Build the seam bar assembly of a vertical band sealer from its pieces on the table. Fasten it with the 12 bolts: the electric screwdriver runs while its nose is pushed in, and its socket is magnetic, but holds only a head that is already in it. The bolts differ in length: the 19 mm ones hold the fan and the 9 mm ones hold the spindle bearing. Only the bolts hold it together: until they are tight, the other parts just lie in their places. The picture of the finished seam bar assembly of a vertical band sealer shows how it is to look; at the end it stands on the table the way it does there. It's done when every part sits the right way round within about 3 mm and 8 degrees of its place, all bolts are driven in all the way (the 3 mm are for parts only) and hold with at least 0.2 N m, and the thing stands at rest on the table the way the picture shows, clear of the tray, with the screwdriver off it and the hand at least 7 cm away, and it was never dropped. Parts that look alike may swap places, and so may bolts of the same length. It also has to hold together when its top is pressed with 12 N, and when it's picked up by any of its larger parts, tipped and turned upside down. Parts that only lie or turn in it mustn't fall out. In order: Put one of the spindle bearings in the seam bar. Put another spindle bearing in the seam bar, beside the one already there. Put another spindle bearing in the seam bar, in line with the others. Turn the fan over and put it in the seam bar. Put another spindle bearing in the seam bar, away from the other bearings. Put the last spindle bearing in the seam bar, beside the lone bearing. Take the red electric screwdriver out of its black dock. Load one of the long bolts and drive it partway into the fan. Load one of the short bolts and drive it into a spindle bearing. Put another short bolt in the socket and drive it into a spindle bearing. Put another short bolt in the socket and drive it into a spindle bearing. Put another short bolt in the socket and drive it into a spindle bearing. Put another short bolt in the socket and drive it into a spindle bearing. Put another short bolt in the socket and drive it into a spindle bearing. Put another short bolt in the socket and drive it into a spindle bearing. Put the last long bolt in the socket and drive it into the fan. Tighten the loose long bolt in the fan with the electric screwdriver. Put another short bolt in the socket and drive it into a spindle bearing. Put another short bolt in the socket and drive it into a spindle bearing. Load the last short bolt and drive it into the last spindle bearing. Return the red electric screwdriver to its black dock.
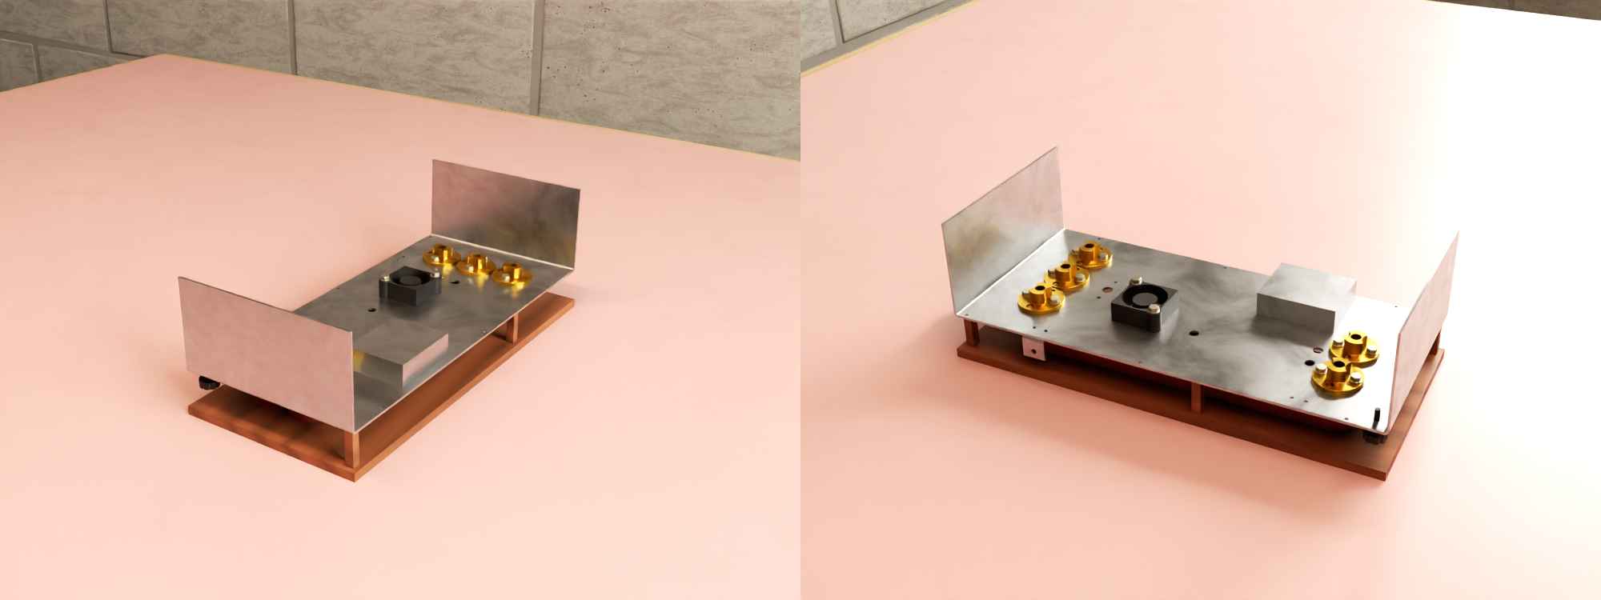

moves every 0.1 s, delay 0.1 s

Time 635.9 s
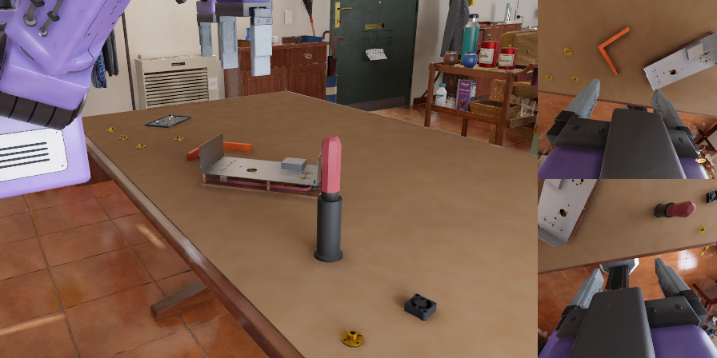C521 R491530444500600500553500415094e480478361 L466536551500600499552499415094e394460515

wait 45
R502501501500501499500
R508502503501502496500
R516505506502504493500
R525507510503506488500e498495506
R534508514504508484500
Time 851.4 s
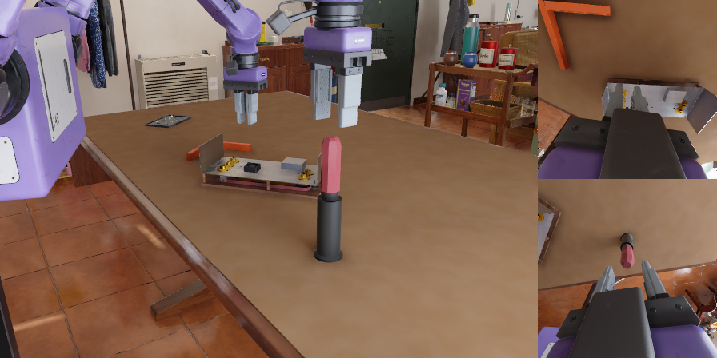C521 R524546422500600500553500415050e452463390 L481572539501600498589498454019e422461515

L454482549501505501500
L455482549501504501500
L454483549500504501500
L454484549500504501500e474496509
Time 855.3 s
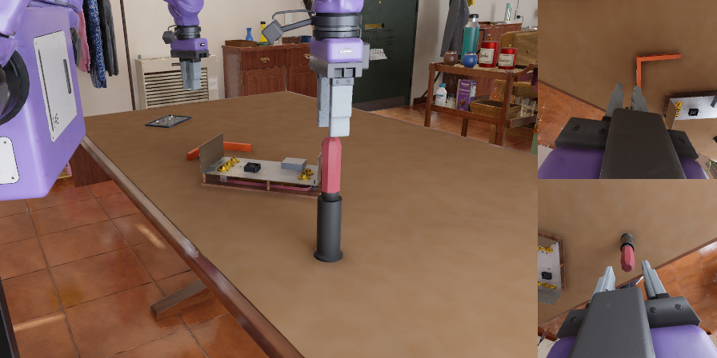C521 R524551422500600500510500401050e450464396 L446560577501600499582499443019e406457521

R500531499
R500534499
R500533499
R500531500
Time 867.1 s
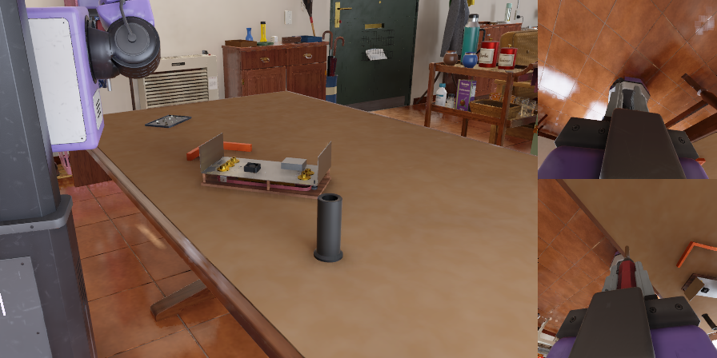C521 R383533601500600500600500508028e413461527 L231560516502600500553499585019e289457482

B552500499
L500500498 B542500499
R500497497 B529500500
R499497496 L500499495 B514500500
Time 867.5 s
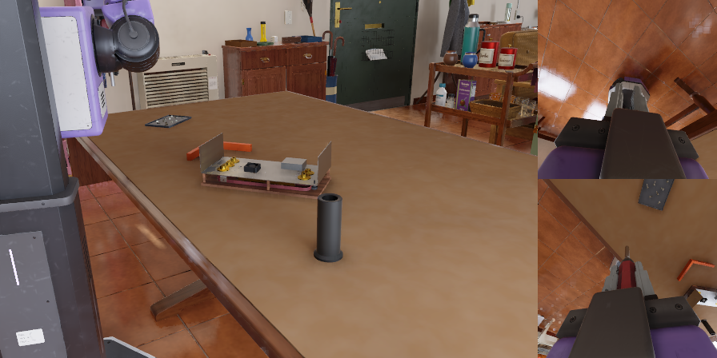C521 R379534621500600499600500508028e409461545 L227560537502600500553499585019e284457500

R501496495 L501498496 B503500497
R504496495501501500500 L502498500 B499500491
R510497497501502500500 L505498508500502500500 B499500482
R516500501500504501500 L507500518500503500500 B500500473
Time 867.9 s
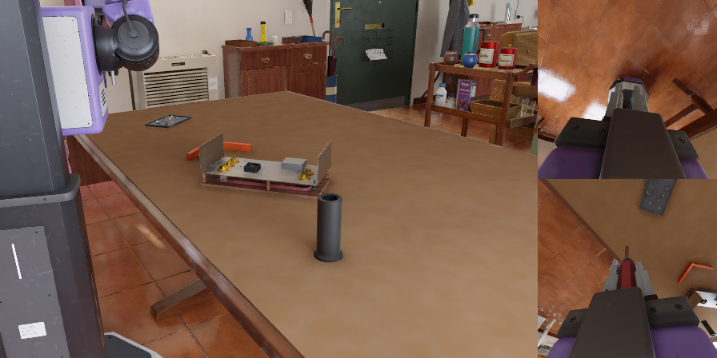C521 R381533621500600500600500505028e411461544 L227560540502600501555499584019e285457503

R521501501499504501500 L510500524500505500500 B500500465
R524500499500505501500 L512500524500505500500 B500500458
R524499495500505500500 L513499521500505500500 B500500451
R522498493500505499500 L513499519500504500500 B500500444
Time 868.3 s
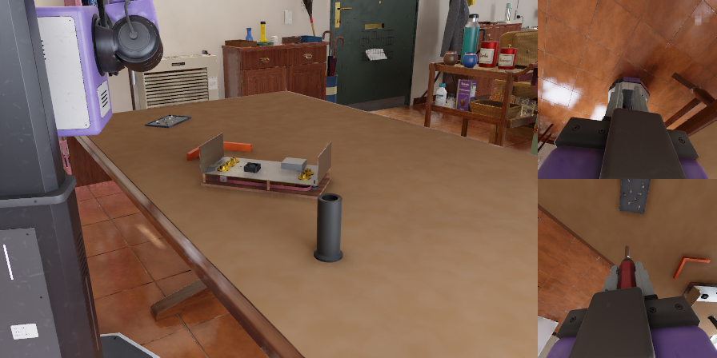C521 R402533619499600500599501490028e421459537 L238560563502600500567499574019e289458517

R520499494500504499500 L513499519500504500500 B500500438
R519499494500504500500 L513500518500504500500 B500500433
R518500493500504500500 L513500516500504500500 B500500428
R516499492 L513499513501504500500 B500500424
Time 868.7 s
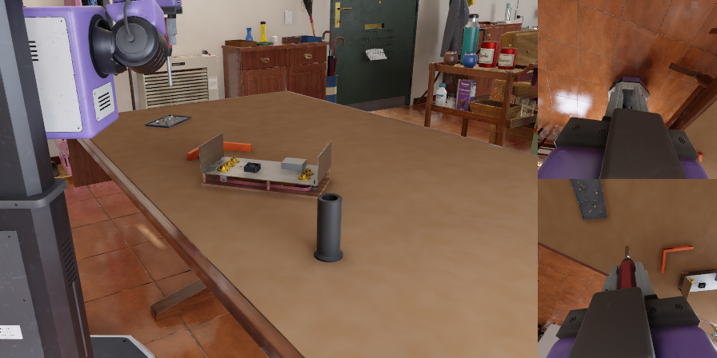C521 R433533608500600500594500467028e432458525 L260560592502600499582499557019e298459535

R514498492500503500500 L513499511501503500500 B500500420
R511498492 L512499509501503500500 B500500417
R509499493500502500500 L510500507 B500500415
R507499494500502500500 L509500505500502500500 B500500414
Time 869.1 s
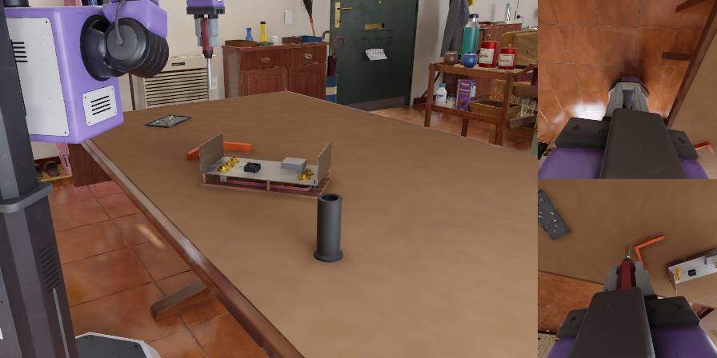C521 R465533587500600500582500443028e441457507 L293560618501600499595499532019e315459552

R504499495 L506500502 B500500414
R502498496 L504500501 B500500414
L501499500 B500500415
R499499500 L499499499 B500500417
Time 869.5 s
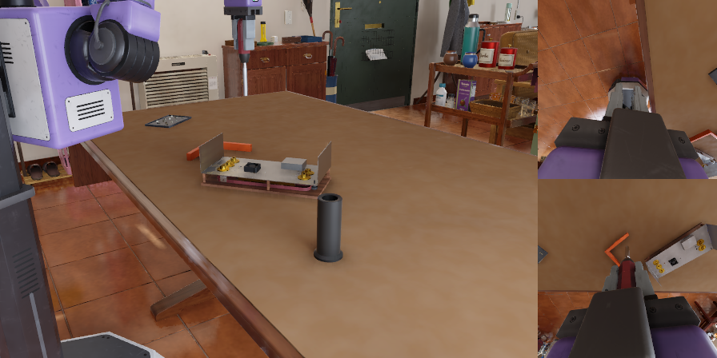C521 R489533559500600500564500423028e445457489 L332560634501600499600499506019e335459565

R498499502 L496500499 B500500420
R497499505500499500500 L493500498500499500500 B500500424
R496499508500498500500 L490500499500498500500 B500500429
R495499510 L487500499500497500500 B500500434
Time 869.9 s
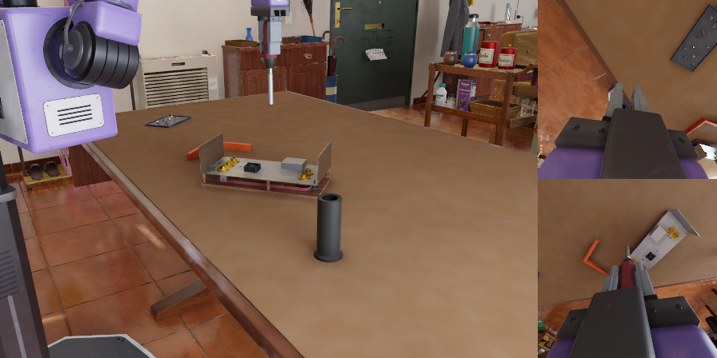C521 R503533532500600500545500411028e445457473 L367560639501600499599499484019e353459571

R495499512500497500500 L484500500500497500500 B500500440
R495499514500497500500 L483500500500497500500 B500500446
R495499516500496500500 L481500501500497500500 B500500453
R495499518500496500500 L479500501500496500500 B500500460
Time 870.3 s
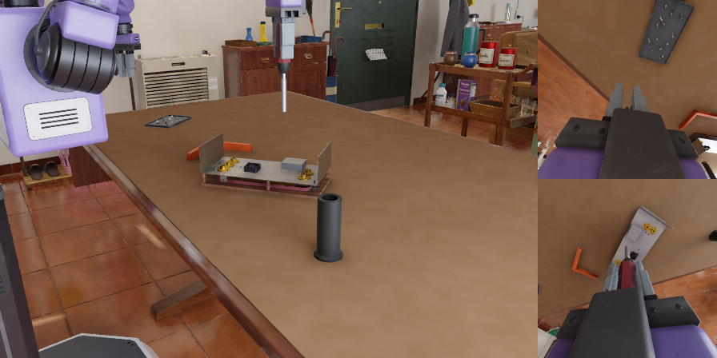C521 R509533513499600500532500405028e443458464 L389560638500600499595499470019e366459573

R495499519500496500500 L478500502500496500500 B500500467
R495498521500496499500 L476500503500496500500 B500500475
R494499522500496499500 L475500503500496500500 B500500484
R494499523500495500500 L473500504500495500500 B500500492
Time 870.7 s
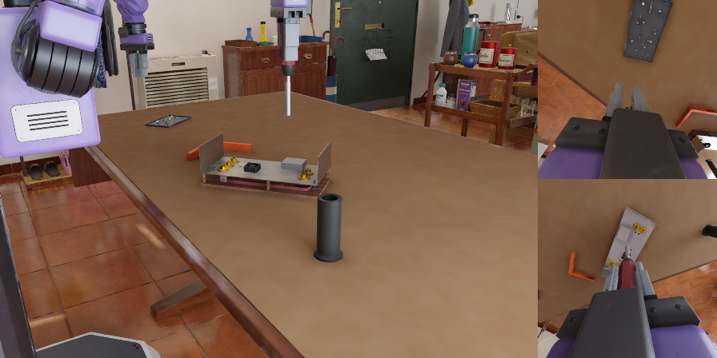C521 R510533507500600500528500404028e442459461 L396560638501600499594499466019e370458573

R494499523500495500500 L473500503500495500500
R495499520500496500500 L476500503500496500500
R497499515500497500500 L481500502500497500500
R498499510 L488499501
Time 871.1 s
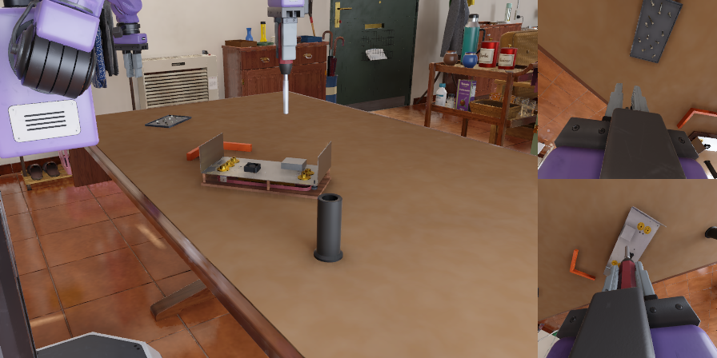C521 R509533513500600500532500405028e443461464 L389560639501600499595499470019e367457573

hold
R499499502 L497499500500499500500
L499500500
hold
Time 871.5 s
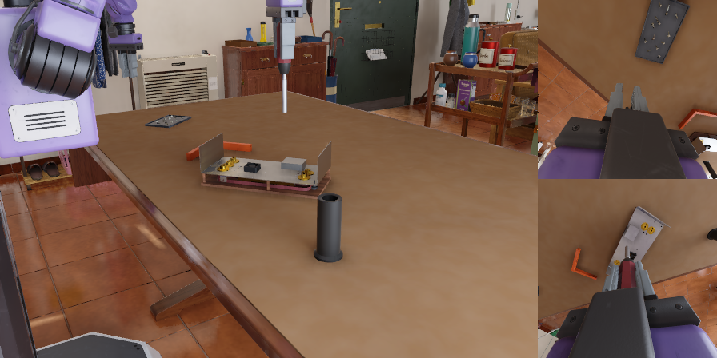C521 R508533515500600500533500406028e443461465 L386560639501600499596499471019e366457573

hold
hold
R500499499
hold
R500499500
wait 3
